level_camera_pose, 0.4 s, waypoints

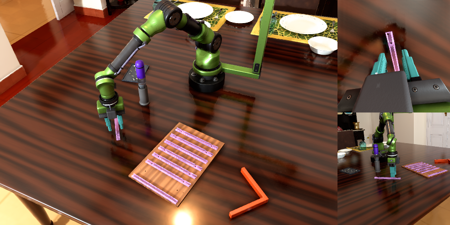R -244 785 789, 0 100 0, -98 0 -21, 34. Camera 819, -3 68 74, 100 4 0
R439696447500600500402500479034

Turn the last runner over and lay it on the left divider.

R435693468500600500402500479034
